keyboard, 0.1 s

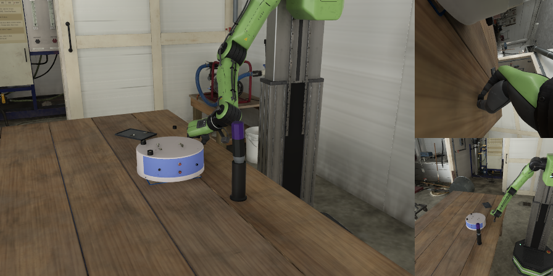R -41 488 1459, -3 74 67, -99 -10 7, 5, tips 16 33 124, 16 61 125, 7 45 63, -10 43 56. Base. Camera 508, 0 31 95, 100 1 0

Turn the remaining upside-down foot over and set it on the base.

> r1 k3 q1 j1 x5
